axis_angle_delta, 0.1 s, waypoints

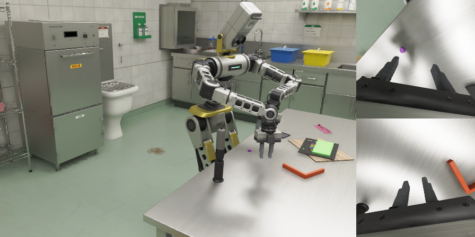R 533 -253 830, 1 0 -100, 59 81 0, 30. L 389 -64 855, -6 -30 -95, 56 78 -28, 76. Base. Camera 1276 -1446 1443, -72 63 -31, 65 76 2

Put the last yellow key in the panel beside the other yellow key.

right position: -4.4 2.5 0.0; rotation: 0.00 0.00 -1.00 12.5
left position: -0.1 1.4 2.0; rotation: -0.77 0.26 0.58 15.6; gripper: 7.0
base: 0.0 0.0 0.0
